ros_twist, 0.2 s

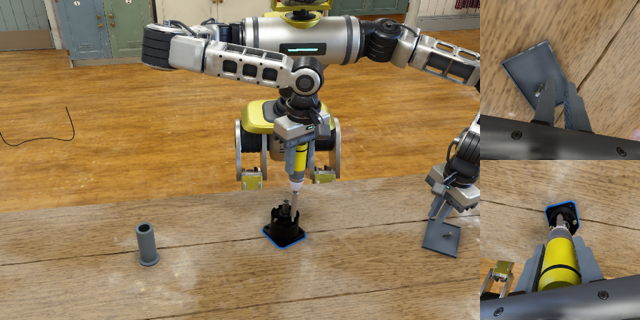R 400 -43 986, -1 0 -100, 50 -86 0, 34. L 401 302 829, -11 -9 -99, -91 -39 14, 12. Base. Camera 1177 -194 1535, -82 3 -57, 3 100 0

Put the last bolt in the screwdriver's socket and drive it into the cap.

right_twist: {linear: {x: 0.000, y: 0.000, z: 0.000}, angular: {x: 0.00, y: 0.00, z: 0.00}}
right_gripper: {position: 0.024}
left_twist: {linear: {x: 0.015, y: 0.093, z: -0.070}, angular: {x: 0.22, y: -0.36, z: -0.80}}
left_gripper: {position: 0.011}
cmd_vel: {linear: {x: 0.000, y: 0.000}, angular: {z: 0.00}}
